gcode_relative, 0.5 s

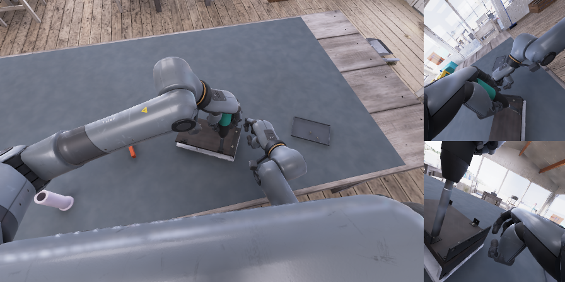R 445 -181 64, 42 25 -87, 90 -6 42, 3, tips 17 33 107, 25 60 109, 6 44 75, -13 40 67. L 401 -78 215, -1 -1 -100, -26 97 -1, 25, tips 17 -27 123, 25 -68 125, 6 -69 124, -14 -61 121. Base. Camera 113 -8 690, 45 -6 -89, -12 -99 0

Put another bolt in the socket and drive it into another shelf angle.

T2 G91 G1 X-0.7 Y-0.6 Z-3.2 A0.0 B0.0 C0.0 S9.7
